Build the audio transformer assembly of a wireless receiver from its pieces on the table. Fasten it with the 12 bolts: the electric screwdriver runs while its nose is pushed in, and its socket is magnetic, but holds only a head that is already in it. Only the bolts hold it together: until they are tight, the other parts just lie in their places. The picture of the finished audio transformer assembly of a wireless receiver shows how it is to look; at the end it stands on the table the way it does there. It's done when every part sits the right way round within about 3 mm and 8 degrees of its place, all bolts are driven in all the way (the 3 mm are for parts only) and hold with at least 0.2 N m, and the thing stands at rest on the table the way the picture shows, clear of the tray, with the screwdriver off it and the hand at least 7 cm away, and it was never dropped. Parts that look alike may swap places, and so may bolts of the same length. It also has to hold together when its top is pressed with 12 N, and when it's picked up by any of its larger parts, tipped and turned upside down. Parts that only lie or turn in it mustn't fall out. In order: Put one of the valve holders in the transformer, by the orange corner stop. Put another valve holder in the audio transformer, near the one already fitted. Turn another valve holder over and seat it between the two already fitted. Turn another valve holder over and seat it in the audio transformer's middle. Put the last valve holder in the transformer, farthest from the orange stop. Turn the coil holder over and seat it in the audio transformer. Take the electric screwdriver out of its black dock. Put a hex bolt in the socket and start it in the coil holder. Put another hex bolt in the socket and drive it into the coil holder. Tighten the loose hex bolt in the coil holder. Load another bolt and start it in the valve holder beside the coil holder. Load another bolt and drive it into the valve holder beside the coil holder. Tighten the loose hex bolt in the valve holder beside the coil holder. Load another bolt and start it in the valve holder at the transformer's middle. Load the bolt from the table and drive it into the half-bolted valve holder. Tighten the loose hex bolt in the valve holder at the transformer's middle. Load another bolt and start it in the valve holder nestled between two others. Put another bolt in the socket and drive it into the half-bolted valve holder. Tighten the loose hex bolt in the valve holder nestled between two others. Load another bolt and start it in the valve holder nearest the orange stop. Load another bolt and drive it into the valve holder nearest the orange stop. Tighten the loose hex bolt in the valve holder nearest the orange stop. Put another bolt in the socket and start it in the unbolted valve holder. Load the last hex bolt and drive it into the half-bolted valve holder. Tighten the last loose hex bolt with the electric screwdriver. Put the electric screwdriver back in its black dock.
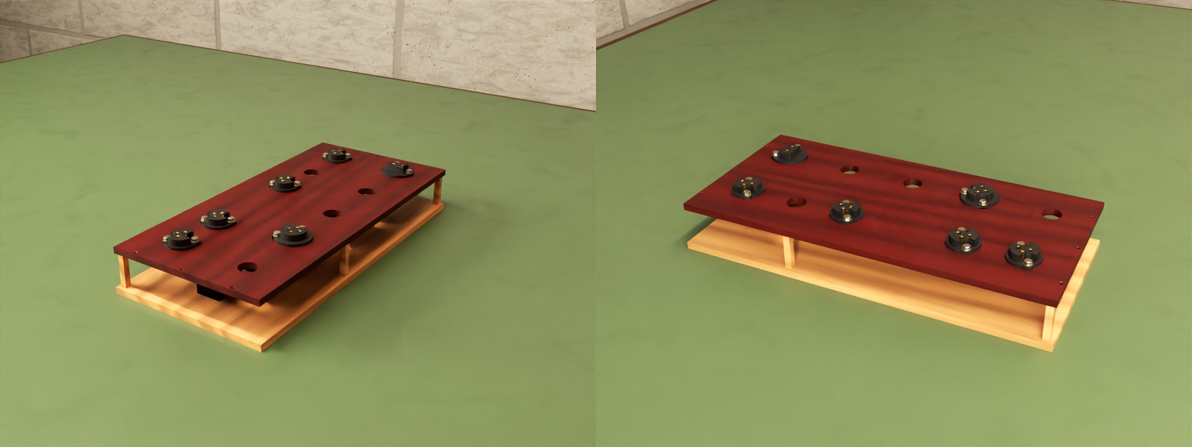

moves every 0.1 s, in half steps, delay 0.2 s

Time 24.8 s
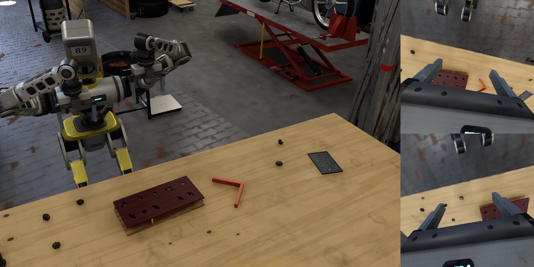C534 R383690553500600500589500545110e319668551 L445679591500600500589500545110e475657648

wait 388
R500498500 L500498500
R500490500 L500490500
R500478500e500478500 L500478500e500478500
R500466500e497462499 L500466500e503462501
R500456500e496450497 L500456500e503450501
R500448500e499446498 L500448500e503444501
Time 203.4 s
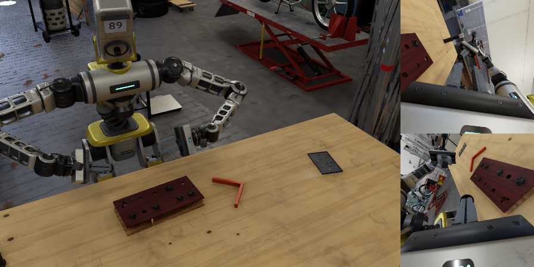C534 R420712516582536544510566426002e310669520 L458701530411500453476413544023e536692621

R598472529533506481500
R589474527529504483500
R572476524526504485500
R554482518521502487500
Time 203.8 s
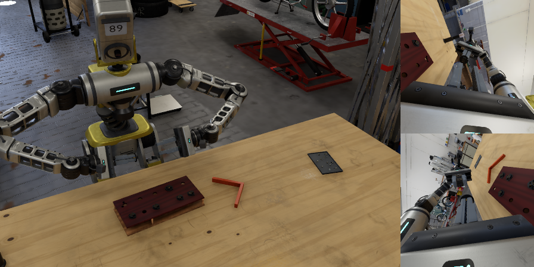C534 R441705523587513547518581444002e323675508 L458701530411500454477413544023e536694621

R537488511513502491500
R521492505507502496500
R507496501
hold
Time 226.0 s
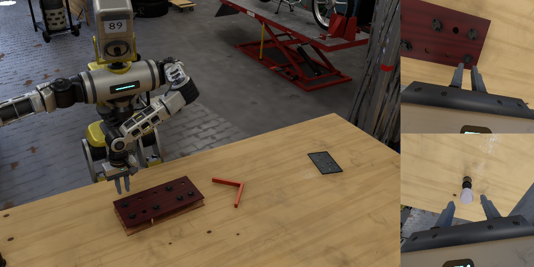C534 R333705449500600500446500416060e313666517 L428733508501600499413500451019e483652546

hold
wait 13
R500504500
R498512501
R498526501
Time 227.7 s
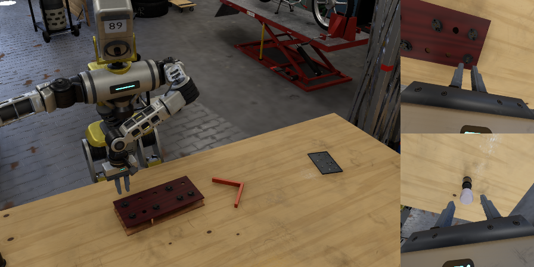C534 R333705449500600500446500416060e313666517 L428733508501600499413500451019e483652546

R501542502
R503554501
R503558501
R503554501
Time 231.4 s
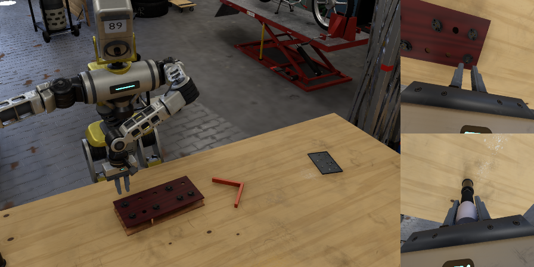C534 R333722450500600500446500416034e312668518 L428733508501600499413500451019e483652546

R498430501
R498430501
R500434500
R502444499
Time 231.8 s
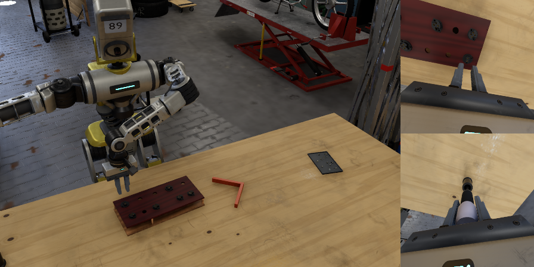C534 R333709450500600500446500416034e312666517 L428733508501600499413500451019e483652546

R502452499
R498464501
R498474501
R498484501
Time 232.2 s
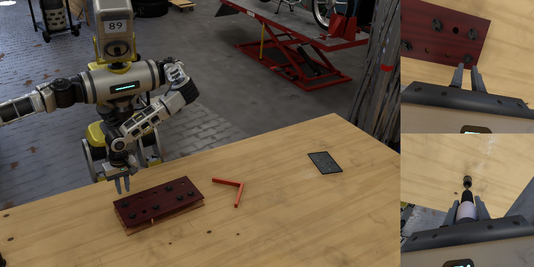C534 R333696449500600500446500416034e315665515 L428733508501600499413500451019e483652546

hold
hold
hold
hold
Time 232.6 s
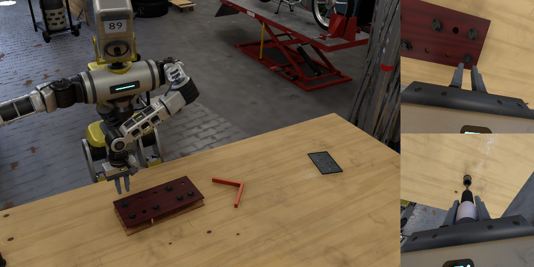C534 R333693450500600500446500416034e315664514 L428733508501600499413500451019e483652546

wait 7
L498500501 B499500498
R493498504 L496500500500502500500 B497500491
R479498511500504500500 L486498498500504500500 B494500481
R463498521500506500500 L477498498500506500500 B490500470
R455498527500508500500 L470500499500508500500 B487500461
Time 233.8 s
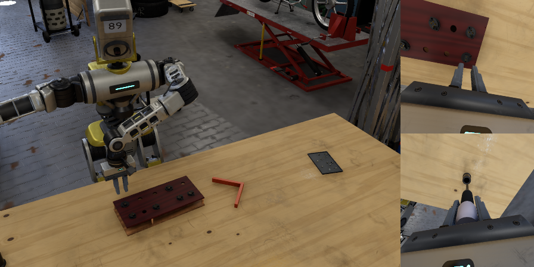C534 R329693452500600500444500417034e314664516 L425733508500600499411500454019e482652546

R454496530499508498500 L469500500499510498500 B484501453
R459498530500508500500 L471500501499508498500 B481501445
R464498531500508500500 L476498501498508501500 B478501438
R468498530500508500500 L477498503498508501500 B477502432
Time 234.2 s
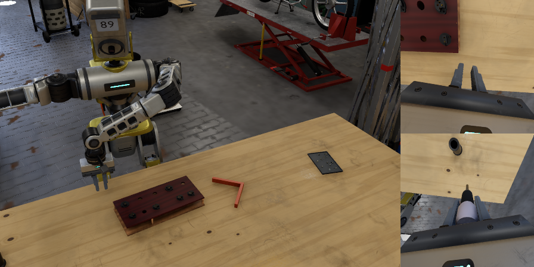C534 R299693476501600500430500429034e298663539 L404733513501600499404501471019e468653543

R473496527500506500500 L479500504500506500500 B476502427
R480496523500504500500 L482500505500504500500 B474502423
R486498521500504500500 L486500503500504500500 B473502421
R491498518500504500500 L489500505 B473502420
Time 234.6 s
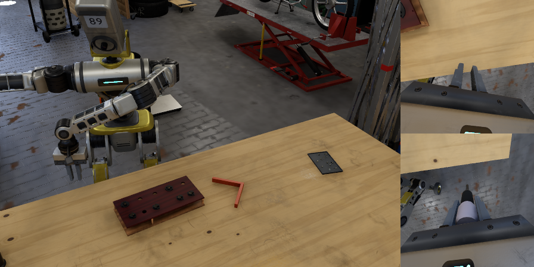C534 R266693519500600500414500449034e282662580 L377733527500600499400500497019e447654543

R496496509 B474502420
B474502422
R503498496 L504498498 B475502425
R506498490500498500500 L505498497 B476501430
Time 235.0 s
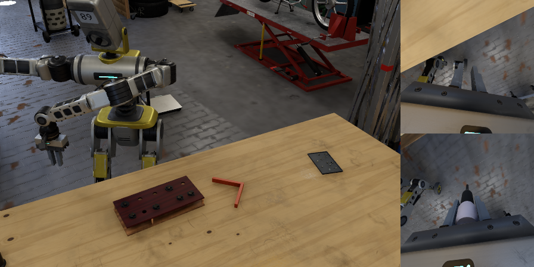C534 R244693571500600500404500474034e276662626 L354733550500600499403501522019e425655548

R508498480500496500500 L510500493501498502500 B478501435
R507498474500496500500 L513500489501496502500 B480501441
R509496469500496500500 L513500487500494500500 B483501449
R508496462500494500500 L515500486500494500500 B486501457
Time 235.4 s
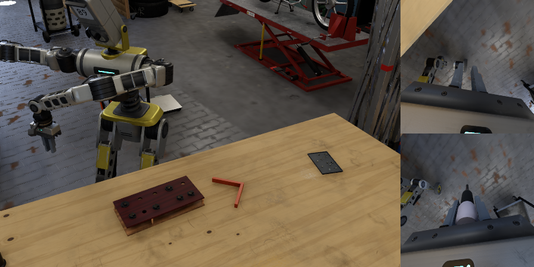C534 R238693613500600500400500492034e280662663 L342733572500600499409500541019e410655556

R507498456501492502500 L518500482500492500500 B489500466
R507498452503492501500 L519500479500492500500 B492500476
R505498448500492500500 L520500477500492500500 B495500486
R506498445500492500500 L521502476500492500500
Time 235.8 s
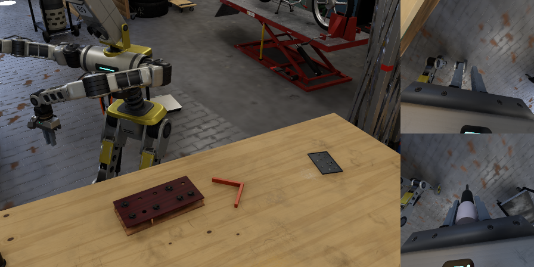C534 R239693631500600500400500500034e284663681 L339733583499600499412500548019e403653560

R508498445500490500500e492498462 L521500476500490500500 B498500506
R509500442500490500500 L522500478500490500500 B494500517
R510498444500490500500 L525500478500490500500 B490500527
R513496446500492500500 L526500480500490500500 B487500537
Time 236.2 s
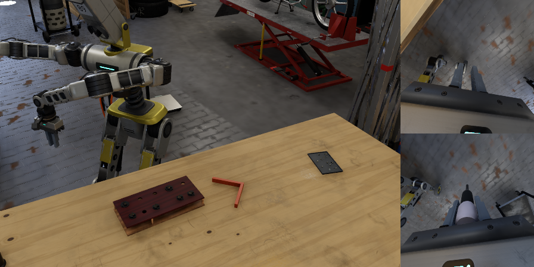C534 R241693621501600500400500493034e283664675 L344733579499600498409500542019e407652557

R513496446500492500500 L524498481500492500500 B484499546
R515498450501492502500 L524500481500492500500 B481499554
R518498455498492501500 L524500486500492500500 B479499561
R519498462498492501500 L523498488500492500500 B477499567
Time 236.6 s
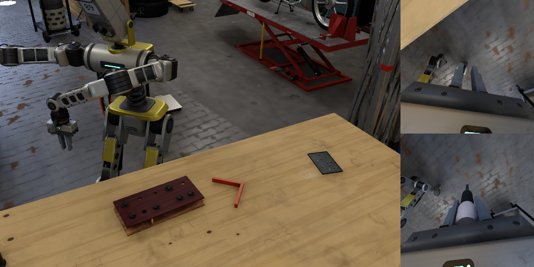C534 R252693594501600500403501475034e283664656 L361733573500600499403500524019e423650559

R519498466500492500500 L520498490500494500500 B475498573
R518496473500494500500 L517500494500496500500 B473498577
R516496479500496500500 L514500497500496500500 B473498579
R513498487 L511500499 B473498579
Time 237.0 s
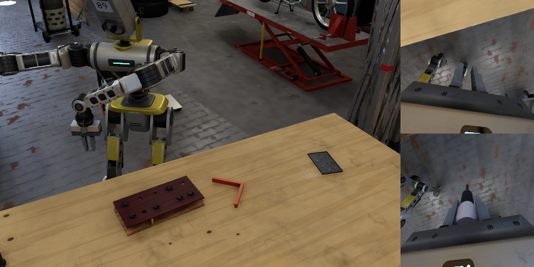C534 R275693564501600500413501450034e290664632 L386733572500600499400500498019e449649571

R507498492498498501500 L506500499500498500500 B473498579
B473498578
R497498504500500500500 L498500501 B474498575
R491498509500502500500 L494500501500502500500 B476498570
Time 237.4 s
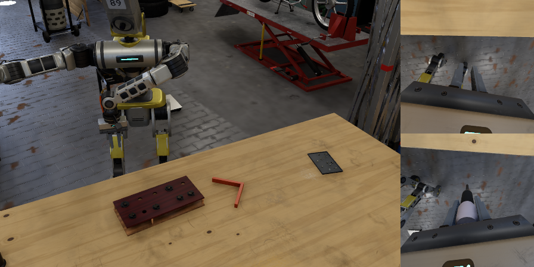C534 R306693543500600500429500429034e303664612 L411733579500600498404500472019e473648594

R481500512500504500500 L488500499500504500500 B478499564
R476498514500504500500 L484500499500504500500 B480499558
R472498516500504500500 L481500498502506499500 B483499550
R467498519500506500500 L478500496502506499500 B486499541
